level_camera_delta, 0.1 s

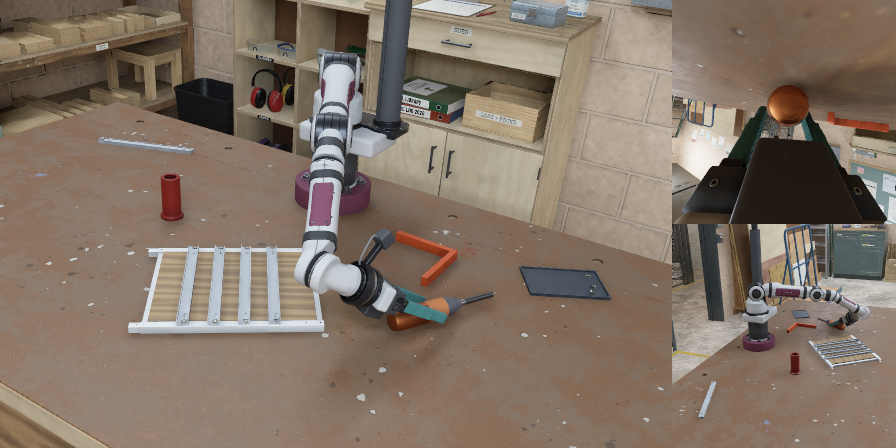R 195 664 998, 78 50 38, -48 7 88, 50. Camera 690, 3 46 89, 100 -6 0

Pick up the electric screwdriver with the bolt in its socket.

R499506499500500500500
